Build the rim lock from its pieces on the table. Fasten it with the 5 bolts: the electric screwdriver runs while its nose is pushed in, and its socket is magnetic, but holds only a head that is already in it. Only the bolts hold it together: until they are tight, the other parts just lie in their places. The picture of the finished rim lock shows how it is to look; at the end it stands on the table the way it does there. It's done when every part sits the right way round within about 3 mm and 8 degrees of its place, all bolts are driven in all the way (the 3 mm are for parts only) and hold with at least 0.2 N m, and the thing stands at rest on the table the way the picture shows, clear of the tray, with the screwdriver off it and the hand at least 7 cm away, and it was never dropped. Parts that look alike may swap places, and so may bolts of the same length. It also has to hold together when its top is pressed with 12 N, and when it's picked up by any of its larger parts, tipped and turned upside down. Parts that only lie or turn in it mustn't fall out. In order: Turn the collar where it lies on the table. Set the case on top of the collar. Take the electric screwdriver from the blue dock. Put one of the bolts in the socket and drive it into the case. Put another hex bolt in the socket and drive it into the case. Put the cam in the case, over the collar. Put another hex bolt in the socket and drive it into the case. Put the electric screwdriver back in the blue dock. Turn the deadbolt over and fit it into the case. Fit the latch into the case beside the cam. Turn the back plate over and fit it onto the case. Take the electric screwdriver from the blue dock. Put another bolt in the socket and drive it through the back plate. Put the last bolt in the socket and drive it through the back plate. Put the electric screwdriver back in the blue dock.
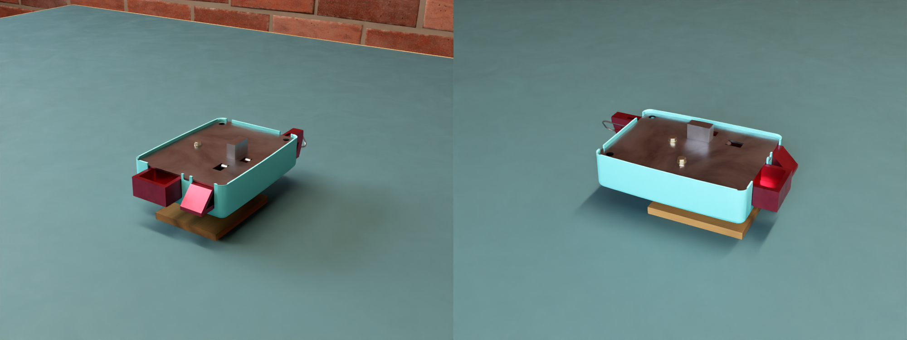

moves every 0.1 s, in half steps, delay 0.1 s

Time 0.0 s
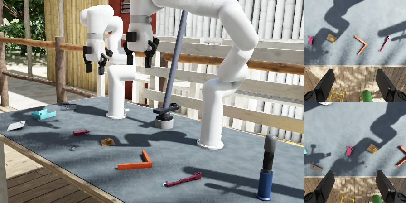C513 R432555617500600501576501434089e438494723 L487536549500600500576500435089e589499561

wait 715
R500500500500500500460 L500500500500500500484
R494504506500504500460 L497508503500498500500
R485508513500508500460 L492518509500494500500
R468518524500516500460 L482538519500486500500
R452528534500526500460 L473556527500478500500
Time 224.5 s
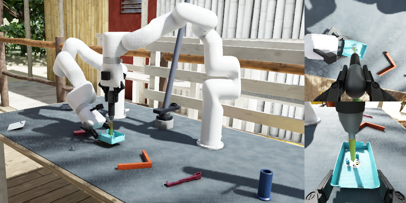C513 R449623591568549445437499422085e382533699 L456578586501600501590500456035e557495614

hold
hold
hold
hold
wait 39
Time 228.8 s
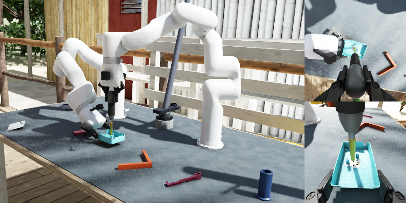C513 R449623591568549445437499422085e382533699 L456578586501600501590500456035e557495614

hold
hold
hold
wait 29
L501498499
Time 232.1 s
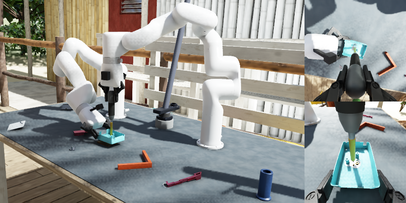C513 R449623591568549445437499422085e382533699 L456578586501600501590500456035e557495614

L504498496
hold
hold
L500502500
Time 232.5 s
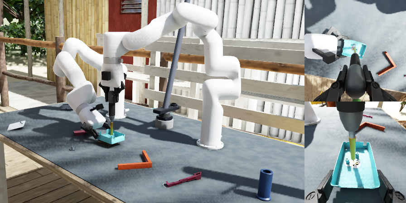C513 R449623591568549445437499422085e382533699 L456578586501600501590500456035e557495614

L499504499
L500506500
L500506500
L500508500
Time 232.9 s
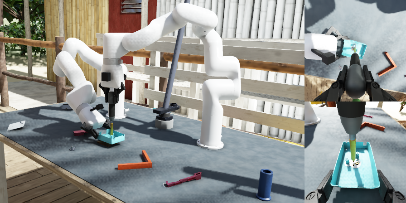C513 R449623591568549445437499422085e382533699 L456579586501600501590500456035e557495614

L500506500
L500504500
L500498500
hold
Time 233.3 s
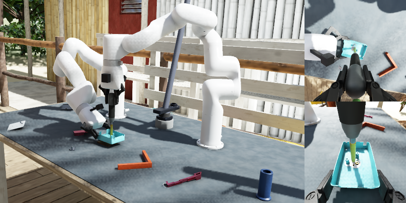C513 R449623591568549445437499422085e382533699 L456581586501600501590500456035e557495614

hold
hold
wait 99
L499498499
hold
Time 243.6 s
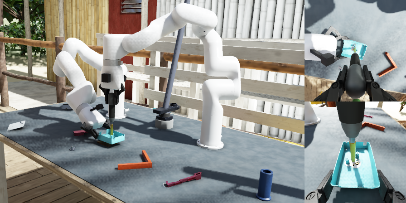C513 R449623591568549445437499422085e382533699 L456581586501600501590500456035e557495614

L500502500
L501506501
L504510501
L504514501
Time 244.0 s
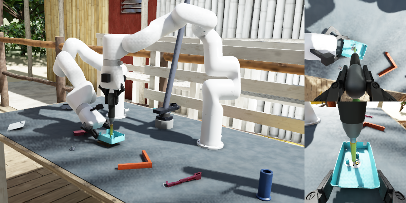C513 R449623591568549445437499422085e382533699 L456581586501600501590500456035e557495614

L504514501
L504512501
L504512501
hold
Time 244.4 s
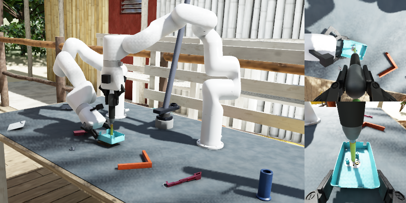C513 R449623591568549445437499422085e382533699 L456582586501600501590500456035e557495614

hold
L503514500
hold
L504514501
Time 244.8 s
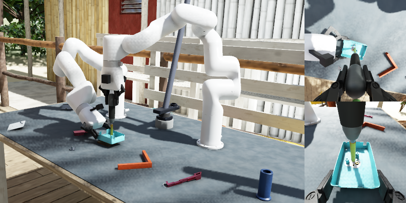C513 R449623591568549445437499422085e382533699 L456582586501600501590500456035e556495614

hold
L504516501
hold
hold
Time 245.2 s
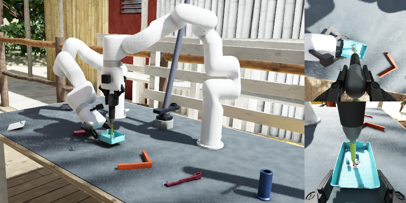C513 R449623591568549445437499422085e382533699 L456582585501600501590500456035e556495614

L504516504
hold
hold
L504518501
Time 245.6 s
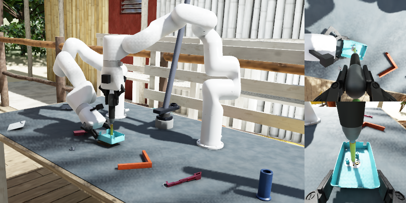C513 R449623591568549445437499422085e382533699 L456582586501600501590500456035e556495614

hold
L504518501
hold
hold
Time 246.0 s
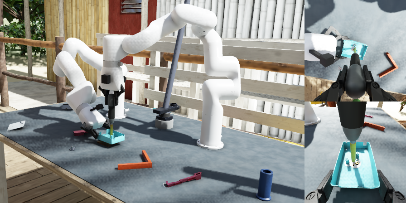C513 R449623591568549445437499422085e382533699 L456582586500600501590500456035e556495614

hold
L506520500
hold
hold
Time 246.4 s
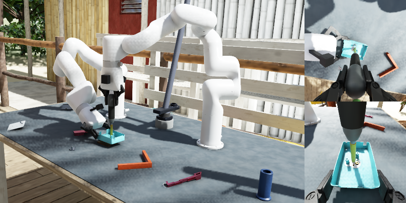C513 R449623591568549445437499422085e382533699 L456582586501600501590500456035e556495614

hold
hold
hold
hold
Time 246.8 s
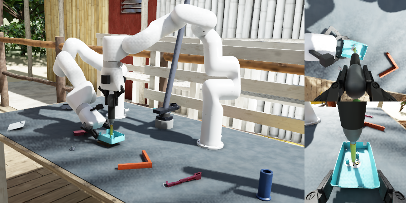C513 R449623591568549445437499422085e382533699 L456582586500600501590500456035e556495614

hold
hold
hold
hold
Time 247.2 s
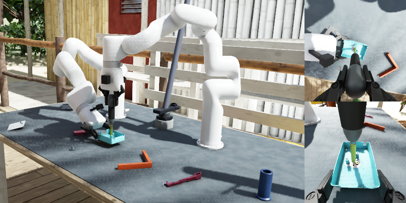C513 R449623591568549445437499422085e382533699 L456582586500600501590500456035e556495614

hold
hold
hold
hold
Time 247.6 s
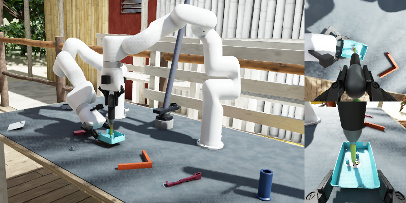C513 R449623591568549445437499422085e382533699 L456582586500600501590500456035e556495614

hold
hold
hold
hold
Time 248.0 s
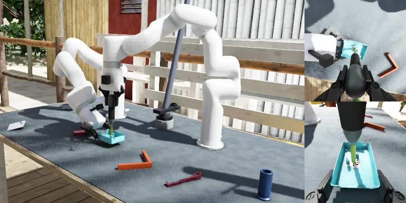C513 R449623591568549445437499422085e382533699 L456583586500600501590500456035e556495614

hold
hold
hold
hold
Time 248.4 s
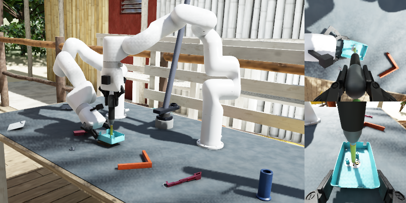C513 R449623591568549445437499422085e382533699 L456583586500600501590500456035e556495614

hold
hold
L507512501
hold
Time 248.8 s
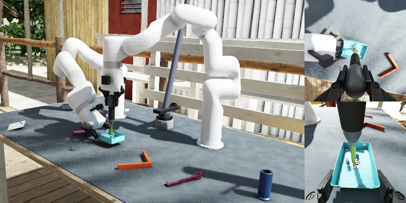C513 R449623591568549445437500422085e382533699 L456583586500600501590500456035e556495614

L506512503
hold
L504512504
L503512503
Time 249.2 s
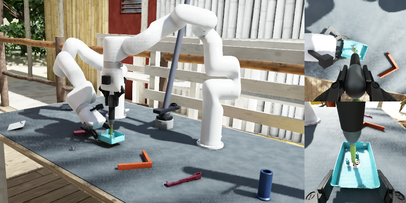C513 R449623591568549445437500422085e382534699 L456583586500600501590500456035e557495614

L504512501
hold
hold
hold
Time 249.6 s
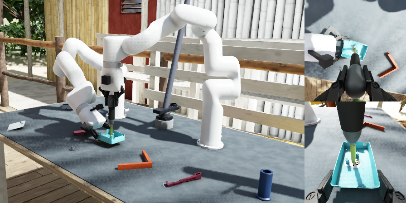C513 R449623591568549445437500422085e382533699 L456583586500600501590500456035e556495614

hold
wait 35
L507506501
L507496501
L506488500
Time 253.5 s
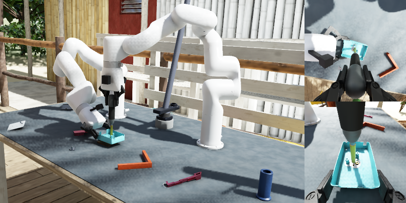C513 R449623591568549445437500422085e382533699 L456582586500600501590500456035e557495614

L503482500
L500468500
L500458500
R497502500500500500514 L501460499
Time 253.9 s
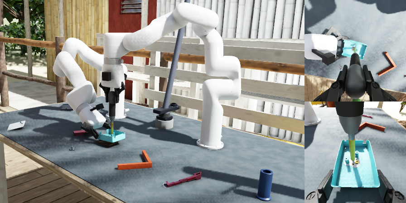C513 R449623591568549445438500422085e382533699 L457576586500600501590500456035e559494613

L500466500
L499474501
L500488500
hold
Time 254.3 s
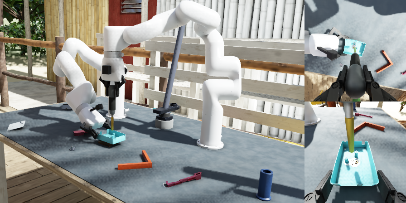C513 R449623591568548445437500422089e382533699 L457572586501600501590500456035e559494613

hold
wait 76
R499498501 L500496500
R489492509 L499488501501496501500
R476482519 L497480500503488503500
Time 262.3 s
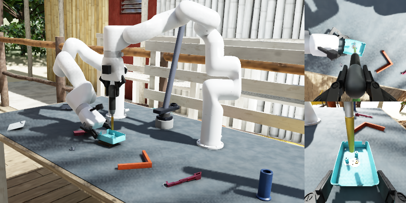C513 R449622591568548445438500422089e382532700 L457571586501600501590500456035e559494613

R462468527501500501500 L496482499507474504500
R456456536501500504460 L494488497511460506500
R461442543506500508460 L494490494513448507500
R464440551510500513460 L493492496513444510500
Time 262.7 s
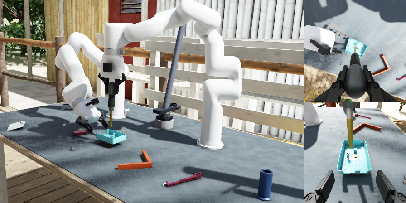C513 R442616597567550445437499422088e388523709 L456568586497600506596504474035e560494614

R458460565513498515460 L493492496513444510500
R443486581516498515460 L491490494514442508500
R440498587516498515460 L493490493516442507500
R440500587516498515460 L493490496518444507500
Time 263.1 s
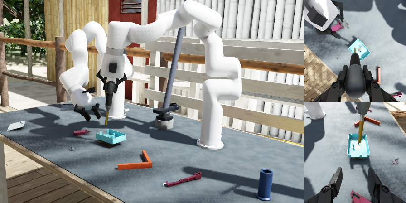C513 R429607613559564451437499422049e414503725 L454566584485598513596511524035e561497621

R440502587516498515465 L491490497520446505500
R436502585514498517500 L491490494521444504500
R437500587514498517500 L493490496524444504500
R437498590516500515500 L493490496525446503500
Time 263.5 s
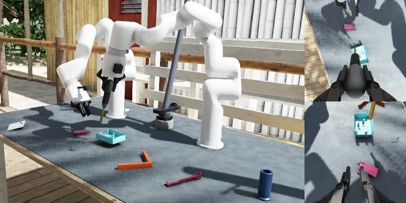C513 R418608630551575458437499422017e427500731 L453565583476595519581508559035e561498624

R441500591516500515500 L493490496525446503500
R444500588516498518500 L493490496525448503500
R444500594516498518500 L493490496524452501500
R446498595516498518500 L493490496521458501500
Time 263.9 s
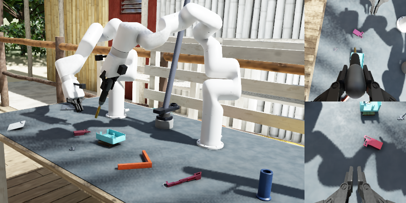C513 R404608652540586468438499422009e444500738 L451563581464590526546493589035e561500627

R450498597516500518500 L497494497516468501500
R453498599516500518500 L499496499510480501500
R456500602516498518500 L499496501504492501500
R458500602516498518500
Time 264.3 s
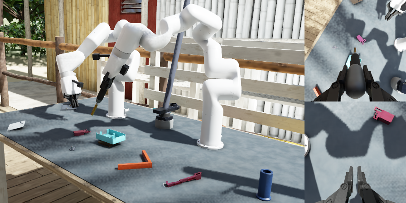C513 R393608673528593477438500422009e457501741 L451562581458587527527484595035e562501630

R463498601516500518500
R465498601516500518500
R467498605517500520500
R470498605516500518500
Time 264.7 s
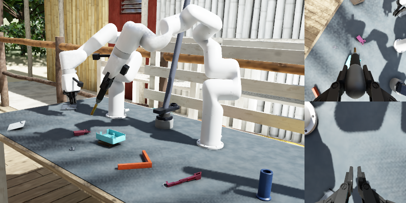C513 R387608693517598486438500422009e465503741 L451562581458587527527484595035e562501630

R471498603516500518500
R473498605516500518500
R474496606516500518500
R473496608517500520500
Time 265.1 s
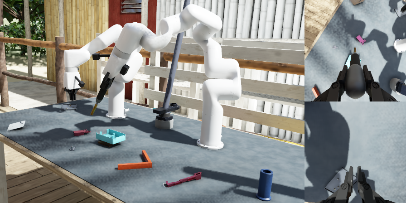C513 R380608718503600498438500422009e476505738 L451562581458587527527484595035e562501630

R473508599517500520500
R474526592517500520500
R475548574514500520500e459474482
R481560551511500517500
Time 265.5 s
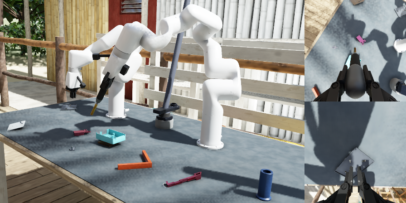C513 R375610737491599509437501422009e476503734 L451562581458587527527484595035e562501630

R488552530510498513500
R490534518507498510500
R493516507
hold
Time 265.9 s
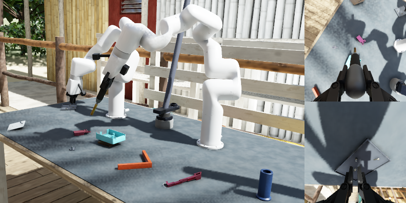C513 R372621745483597515438501422009e461496730 L451562581458587527527484595035e562501630

hold
R500500500
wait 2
Re504502504
Re519514524
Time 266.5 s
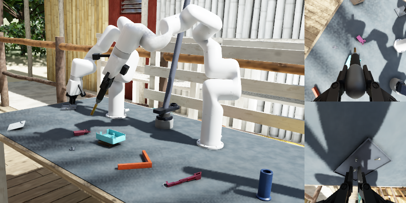C513 R372621746481597516438501422009e460496729 L451562581458587527527484595035e562501630

Re534528548
Re543540559
Re544548560
Re531538542
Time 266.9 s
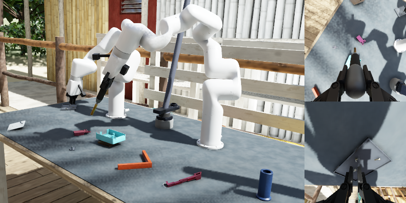C513 R372621746481597516438501422009e466501738 L451562581458587527527484595035e562501630

hold
hold
hold
hold
hold
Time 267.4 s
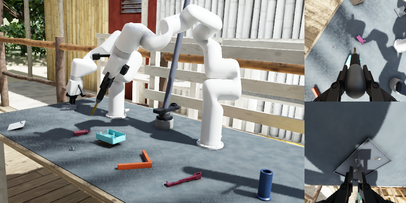C513 R372621746481597516438501422009e470506743 L451562581458587527527484595035e562501630

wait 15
R499506499
R499514499501502501500
R499520499
R500522497500502500500
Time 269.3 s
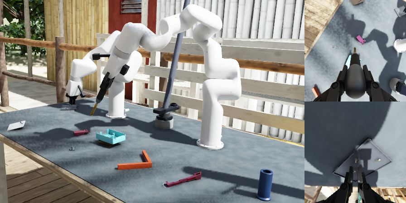C513 R371623746481597516437501422009e469506744 L451562581458587527527484595035e562501630

R501518499
R499510499
hold
R500504500
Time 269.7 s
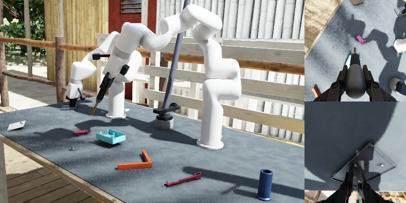C513 R371626745481597516437501423009e465506745 L451562581458587527527484595035e562501630

hold
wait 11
R499498501
hold
R496500501
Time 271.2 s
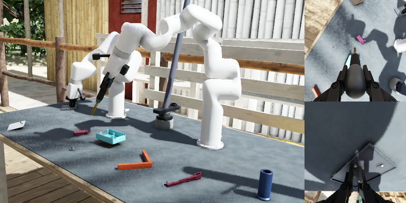C513 R371627745481597516437501423009e464506745 L451562581458587527527484595035e562501630

R497502500
hold
R500502500500500500495
R500502500500500500495
R500502500500500500495
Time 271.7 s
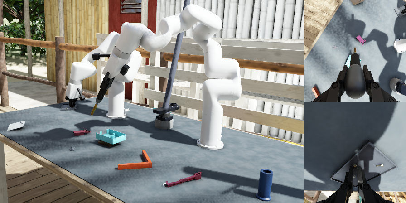C513 R371627745481597516437501423009e464506746 L451562581458587527527484595035e562501630

hold
R500500500500500500494
R500496500
hold
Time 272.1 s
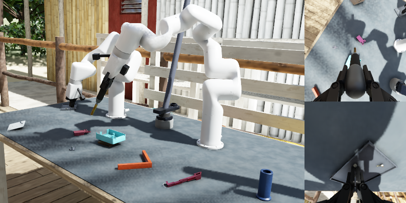C513 R371627745481597516437501423002e464506745 L451562581458587527527484595035e562501630

R500502500
hold
hold
hold
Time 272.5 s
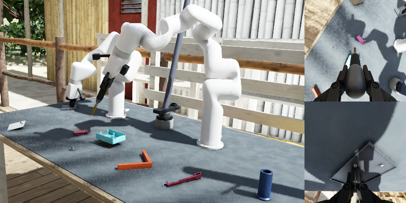C513 R371627745481597516437501423002e464506746 L451562581458587527527484595035e562501630

hold
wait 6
R500490500
R501476499
R504460493499500499500e538500484
